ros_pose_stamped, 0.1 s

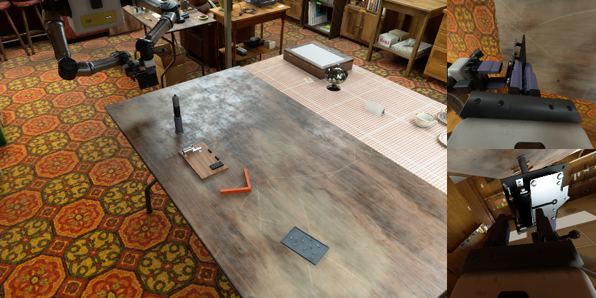R 472 54 174, 96 6 -27, -1 99 17, 49. L 550 107 223, -29 16 -94, 94 -16 -31, 4. Base. Camera 2316 -506 1083, -67 41 -62, 53 85 -2
right_pose: {position: {x: 0.4716, y: 0.0539, z: 0.1740}, orientation: {x: 0.046, y: 0.797, z: 0.073, w: 0.598}}
right_gripper: {position: 0.0490}
left_pose: {position: {x: 0.5497, y: 0.1069, z: 0.2232}, orientation: {x: -0.760, y: -0.628, z: 0.061, w: 0.156}}
left_gripper: {position: 0.0042}
base: {forward: 0.0000, left: 0.0000, turn_left: 0.000}

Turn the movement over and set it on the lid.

right_pose: {position: {x: 0.4756, y: 0.0548, z: 0.1720}, orientation: {x: 0.046, y: 0.797, z: 0.073, w: 0.598}}
left_pose: {position: {x: 0.5501, y: 0.1068, z: 0.2247}, orientation: {x: -0.760, y: -0.627, z: 0.064, w: 0.156}}
left_gripper: {position: 0.0000}
base: {forward: 0.0002, left: 0.0000, turn_left: 0.000}
